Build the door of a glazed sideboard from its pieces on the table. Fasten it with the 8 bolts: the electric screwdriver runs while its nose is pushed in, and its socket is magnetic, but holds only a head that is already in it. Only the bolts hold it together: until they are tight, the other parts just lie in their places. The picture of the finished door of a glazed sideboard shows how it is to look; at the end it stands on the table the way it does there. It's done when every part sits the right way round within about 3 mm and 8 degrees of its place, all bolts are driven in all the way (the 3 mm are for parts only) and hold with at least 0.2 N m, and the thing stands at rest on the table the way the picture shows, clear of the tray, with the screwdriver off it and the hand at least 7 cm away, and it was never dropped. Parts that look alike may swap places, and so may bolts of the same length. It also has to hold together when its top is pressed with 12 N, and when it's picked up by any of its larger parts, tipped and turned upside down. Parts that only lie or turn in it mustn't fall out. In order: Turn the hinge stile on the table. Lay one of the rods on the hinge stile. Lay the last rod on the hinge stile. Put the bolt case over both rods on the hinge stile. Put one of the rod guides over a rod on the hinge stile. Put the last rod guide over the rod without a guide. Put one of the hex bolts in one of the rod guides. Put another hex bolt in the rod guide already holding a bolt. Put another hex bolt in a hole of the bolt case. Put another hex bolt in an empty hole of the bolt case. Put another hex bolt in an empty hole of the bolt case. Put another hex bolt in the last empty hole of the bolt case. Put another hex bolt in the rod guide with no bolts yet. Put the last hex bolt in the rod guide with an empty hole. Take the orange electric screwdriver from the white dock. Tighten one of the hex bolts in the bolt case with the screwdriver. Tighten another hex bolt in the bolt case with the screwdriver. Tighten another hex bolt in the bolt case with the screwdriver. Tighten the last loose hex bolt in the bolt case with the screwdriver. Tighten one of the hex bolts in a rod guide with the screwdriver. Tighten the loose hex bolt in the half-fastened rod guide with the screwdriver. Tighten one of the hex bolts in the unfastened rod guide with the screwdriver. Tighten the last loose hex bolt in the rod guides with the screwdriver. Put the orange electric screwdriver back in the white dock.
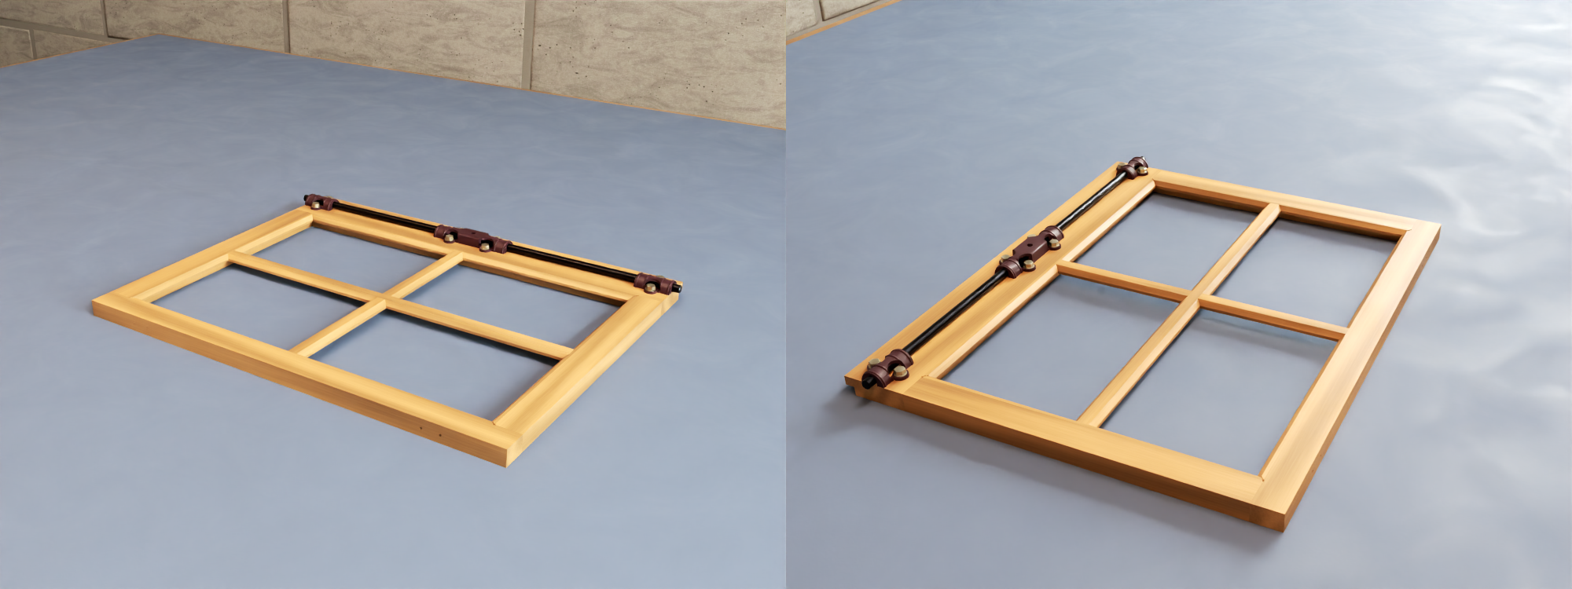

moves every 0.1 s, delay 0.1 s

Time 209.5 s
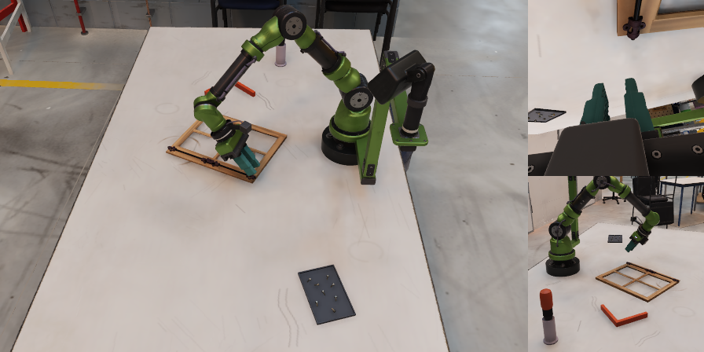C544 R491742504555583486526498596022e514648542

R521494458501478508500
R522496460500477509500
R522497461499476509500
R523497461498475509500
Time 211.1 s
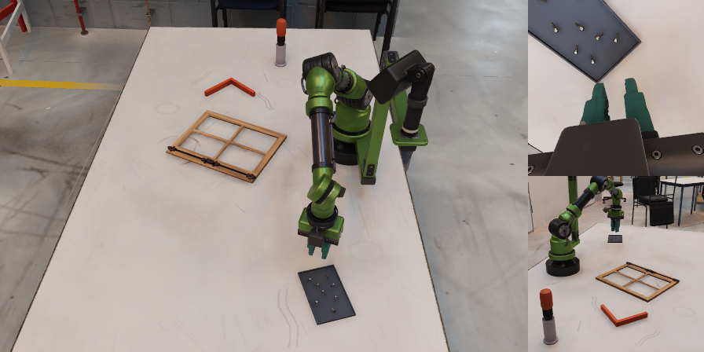C544 R531743430501600504404500527022e529663499

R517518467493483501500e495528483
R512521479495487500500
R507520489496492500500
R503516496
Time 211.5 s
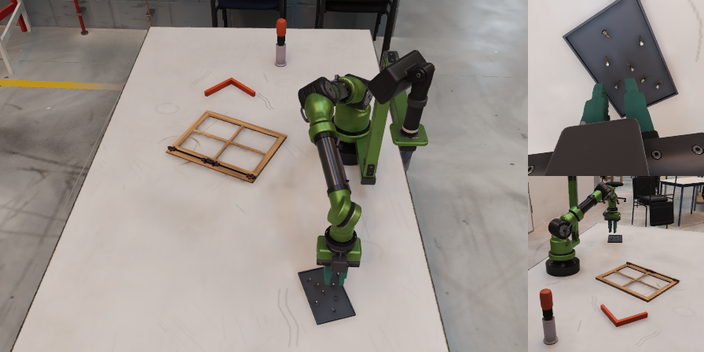C544 R537751417500600496400500504022e528672493

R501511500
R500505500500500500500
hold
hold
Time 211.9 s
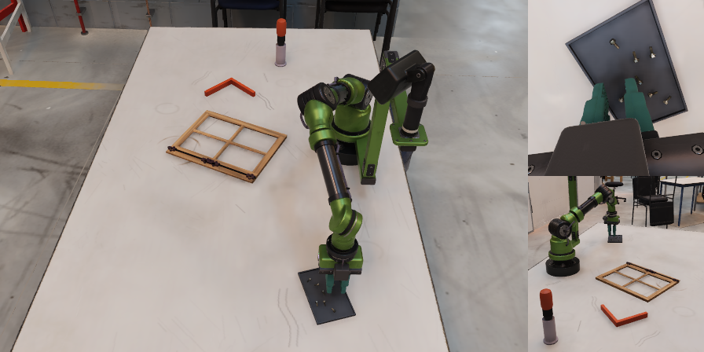C544 R538755417500600495400500503022e527673493

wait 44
R499500501
R499498506501502500500
R498495512504504500500
R497493521508509499500
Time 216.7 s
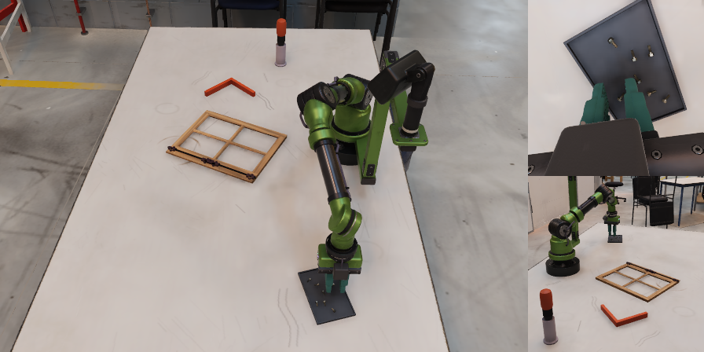C544 R538754419500600496400500505022e527672494

R496492527511513499500
R496496527512513499500
R496501524510511498500e495500503
R498505515506507499500
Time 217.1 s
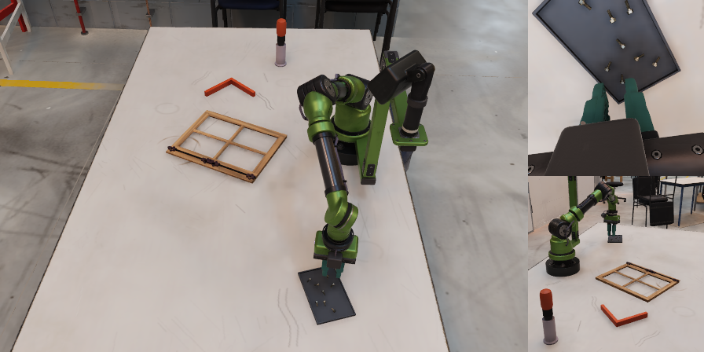C544 R536752429502599511402500522022e526669496

R499508506
R500506502501501500500
hold
hold
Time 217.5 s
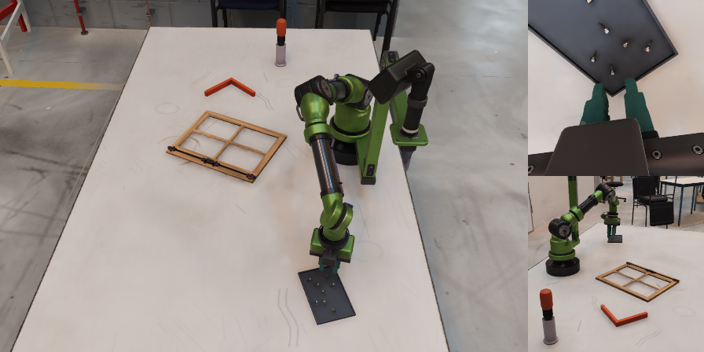C544 R535755432503599515404499527022e525670496

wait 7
R500501500500500500489
R501504499500500499500
R501507499
R501508500
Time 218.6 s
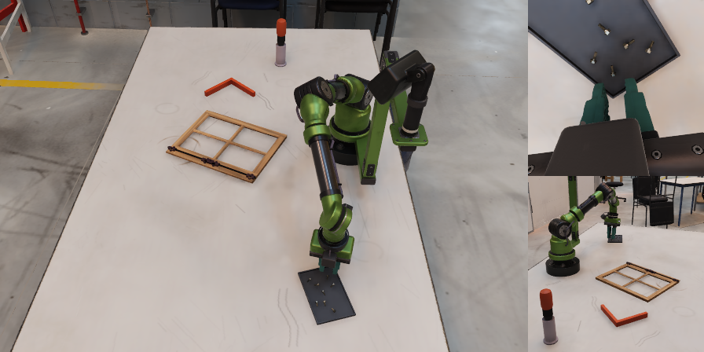C544 R536756432504599515404500527020e525671495

R500507500
R500506500
R500504500
R500502500
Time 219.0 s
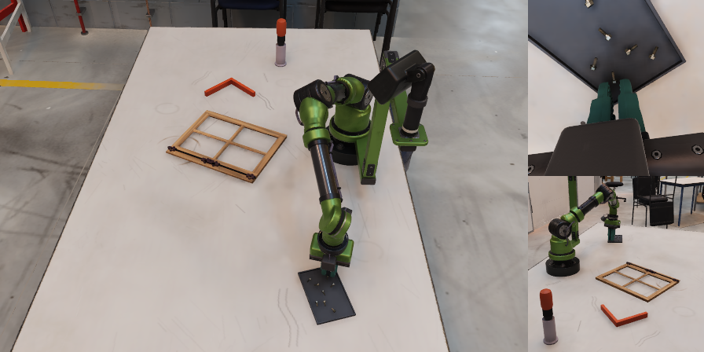C544 R536759432504599515404500527011e525672495

R500501500500500500489
hold
hold
hold
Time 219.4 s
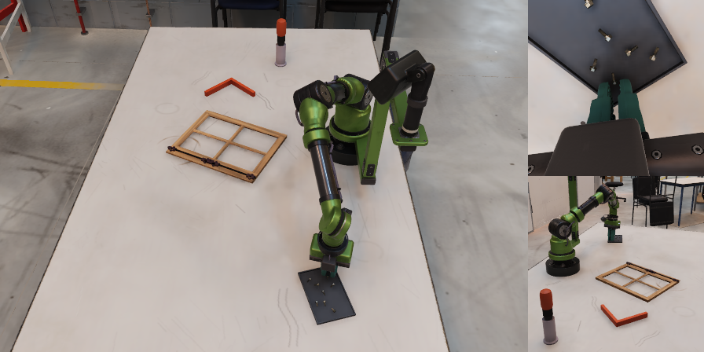C544 R536759432504599515404500527007e525673495

hold
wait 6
Re518488496
hold
hold
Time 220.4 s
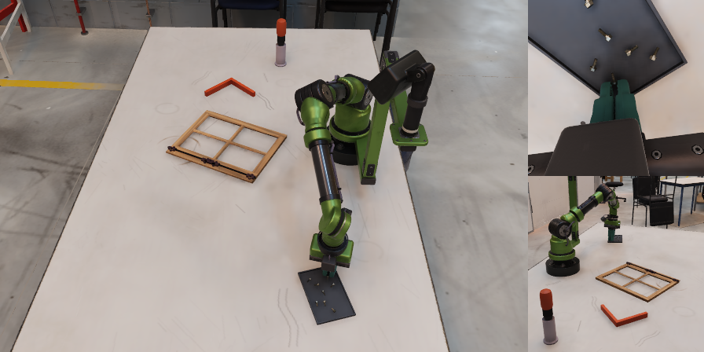C544 R536759432504599515404500527006e530670494

hold
R500498500
R500492500e497498503
R498484503501500500500e493497506
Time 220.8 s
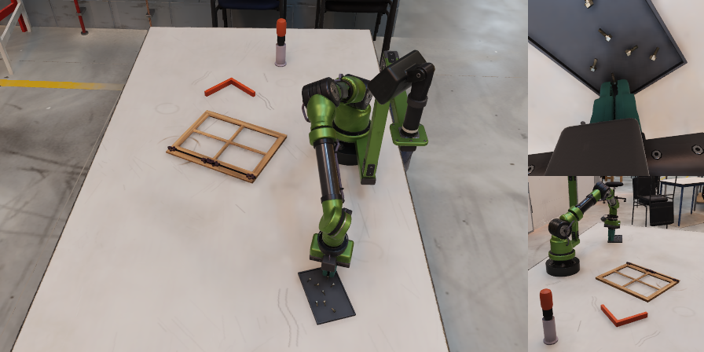C544 R536758432504599515404500527006e529669494

R494477509504500499500e490496509
R488473517507501498500
R481476527510502497500
R477483536513503496500
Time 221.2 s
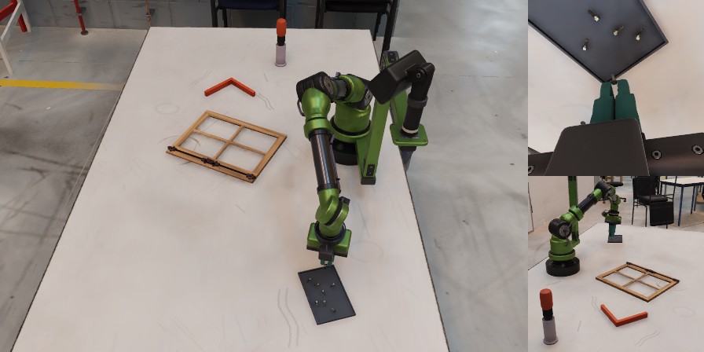C544 R532748437506597522404500527006e526666499

R475490543515503496500
R474493545516502495500
R473494545516502494500
R472494544517503494500
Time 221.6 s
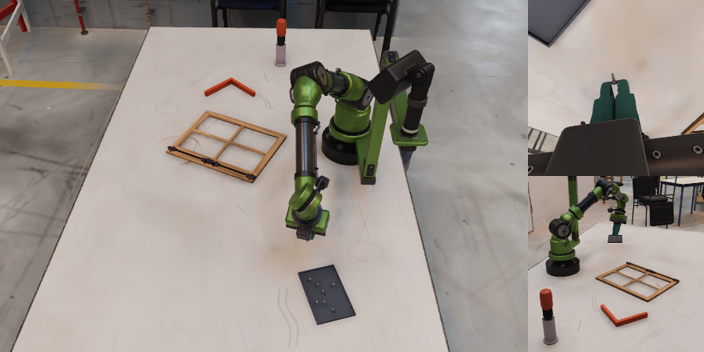C544 R521744456514590541405501531006e521664504

R471496545518503495500
R471498544518503494500
R470499543518503493500
R470500542518503493500
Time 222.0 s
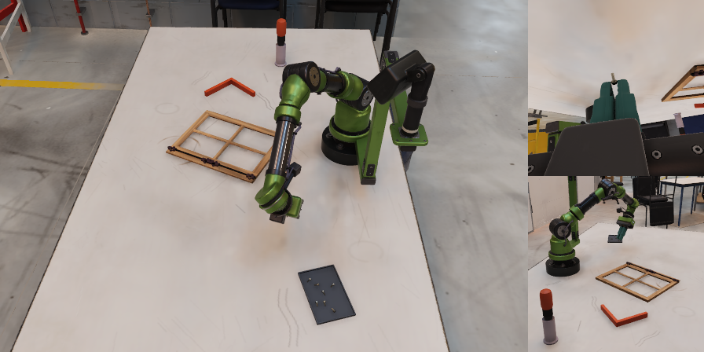C544 R509742475524575562407501536006e517666506

R471500542518503493500
R473500541517503493500
R473501541516503494500
R473503540516502494500
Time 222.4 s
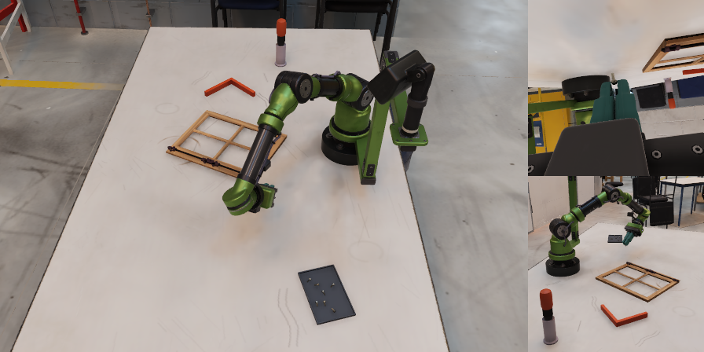C544 R496742493535554577409501541006e513673505

R473505539514502493500
R473505539513502494500e499523488
R474506538511502495500e501524487
R477507533509501495500
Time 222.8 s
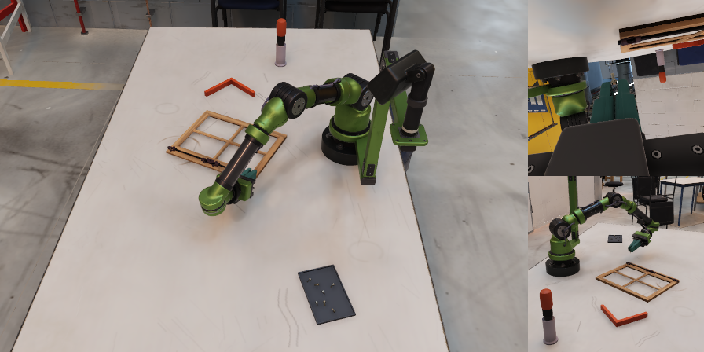C544 R484744510542533584411500545006e511683501

R482508528507500496500e495521497
R486508522505500498500
R490508513503500499500
R494508507502500499500
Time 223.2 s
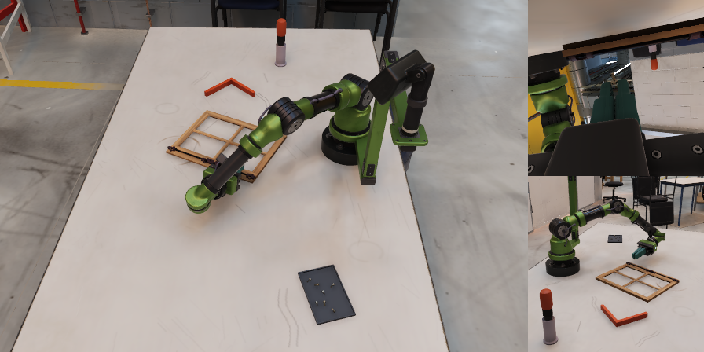C544 R477747521545523586411500546006e508691500

R498505502
hold
hold
hold
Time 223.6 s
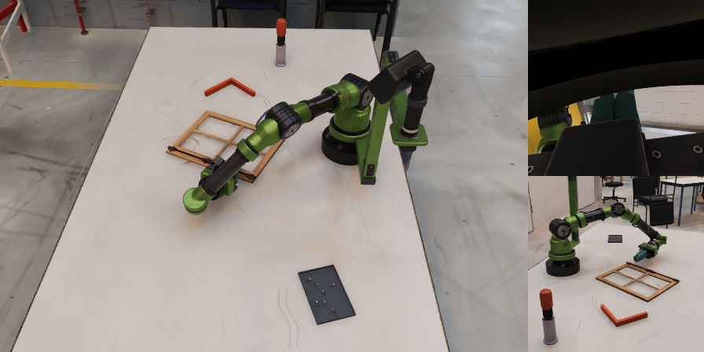C544 R476749522545522587411500546006e508692500

R500500500
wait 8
R504500499
R509501499
R515501498499500500500
R520502497
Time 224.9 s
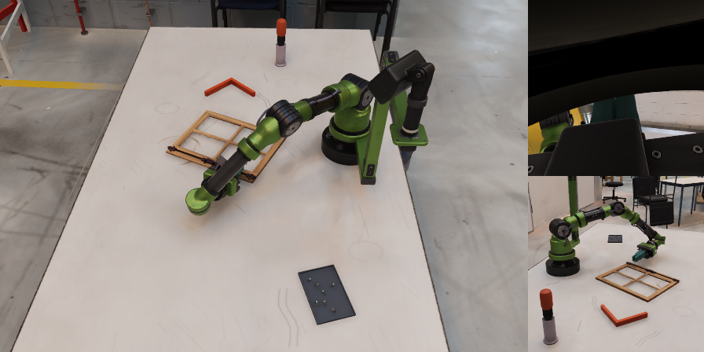C544 R480749522544522587411500546006e509689501

R520502497
R517503497500500501500
R511504498
R505505499
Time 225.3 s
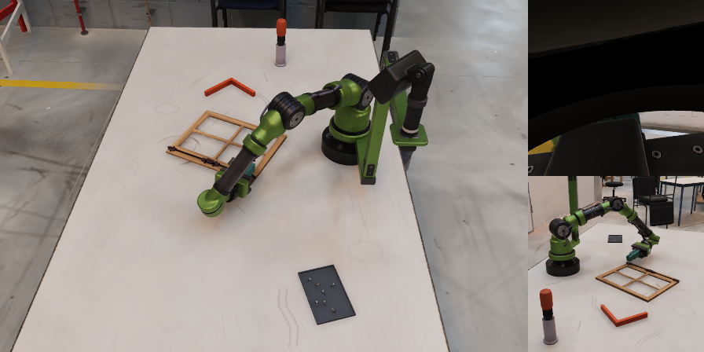C544 R487751521544523587411500545006e510685501

R501504500
R500502500
hold
hold
Re506502493
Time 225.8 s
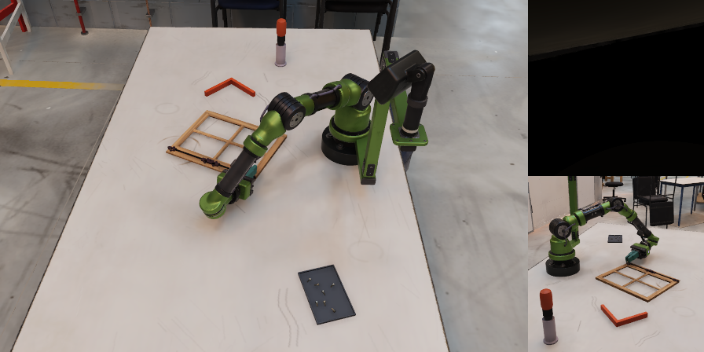C544 R487752521544523587411500546006e510685501

R500501500
R500504500
R500505500
hold
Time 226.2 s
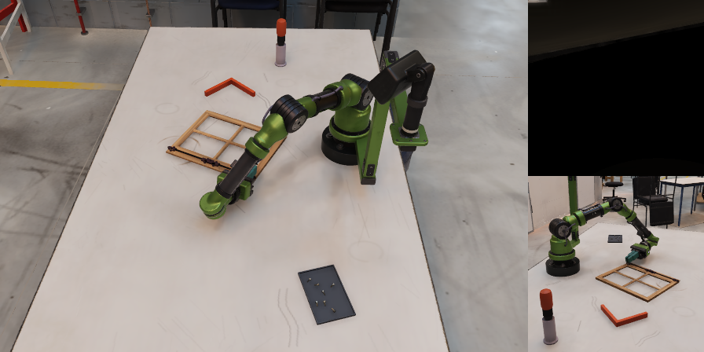C544 R487753521544523587411500546006e511687499

R500501500
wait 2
R500500500500500500514
R500500500500500500505
hold
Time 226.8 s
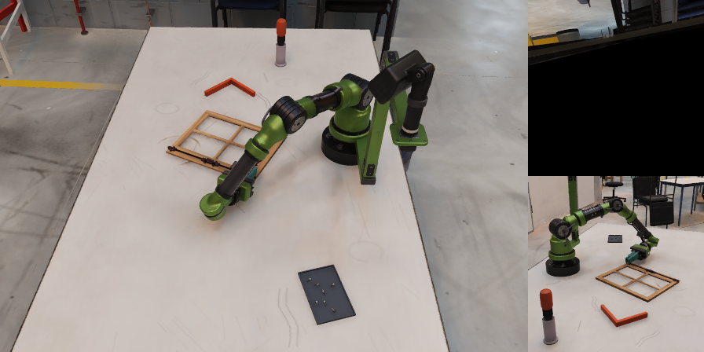C544 R487753521544523587411500546006e511687499

hold
hold
hold
hold
